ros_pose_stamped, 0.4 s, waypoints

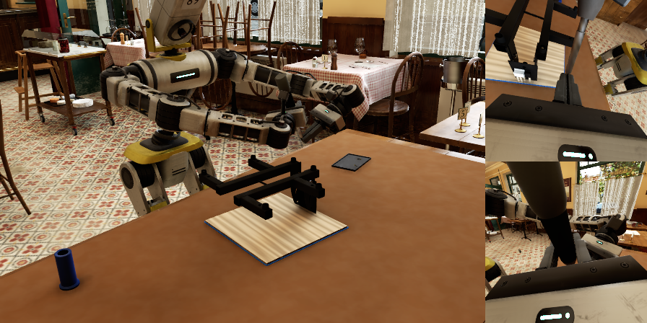R 457 141 312, -50 86 13, 86 47 21, 29. L 468 187 199, -29 -79 -54, -96 25 15, 2. Base. Camera 1385 -926 690, -69 63 -37, 69 73 -4
right_pose: {position: {x: 0.4572, y: 0.1412, z: 0.3122}, orientation: {x: -0.268, y: -0.605, z: -0.441, w: 0.607}}
right_gripper: {position: 0.0290}
left_pose: {position: {x: 0.4682, y: 0.1872, z: 0.1989}, orientation: {x: 0.565, y: -0.670, z: 0.240, w: 0.417}}
left_gripper: {position: 0.0018}
base: {forward: 0.0000, left: 0.0000, turn_left: 0.000}

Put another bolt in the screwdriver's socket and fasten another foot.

right_pose: {position: {x: 0.4618, y: 0.1425, z: 0.3131}, orientation: {x: -0.377, y: -0.525, z: -0.499, w: 0.578}}
right_gripper: {position: 0.0000}
left_pose: {position: {x: 0.4647, y: 0.1857, z: 0.2011}, orientation: {x: 0.634, y: -0.614, z: 0.329, w: 0.336}}
left_gripper: {position: 0.0000}
base: {forward: -0.0002, left: -0.0001, turn_left: 0.000}
